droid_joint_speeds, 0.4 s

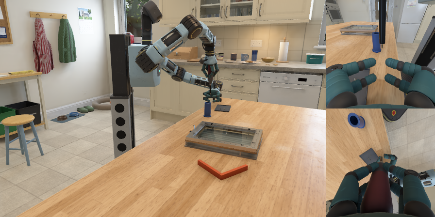R joints 129 -3 -118 82 -45 61 116, 446 109 236, 9 18 -98, -66 74 8, 6, tips 19 -11 129, 19 12 128, -19 10 128, -19 -11 129. L joints 44 36 -51 56 129 -96 -15, 461 143 64, -36 -90 -25, -93 37 1, 16, tips 19 16 109, 19 -16 109, -19 -16 109, -19 16 109. Torso joints 635. Base. Camera 198 -1501 485, -4 96 -28, 100 3 -1

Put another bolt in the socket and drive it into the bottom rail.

[0.20, 0.52, -0.05, 0.75, -0.12, -0.10, -0.14, 1.00, 0.000, 0.000, 0.000, 0.000, 0.000, 0.000, 0.000, 0.000, 0.000, 0.000, 0.000, 0.000, 0.43, -0.14, -0.25, -0.21, -0.35, 0.18, 1.06, 1.00, 0.000, -0.023, -0.016, 0.000, 0.035, -0.023, 0.000, 0.033, -0.023, 0.000, -0.034, -0.022, 0.000, 0.000, 0.000, 0.000]
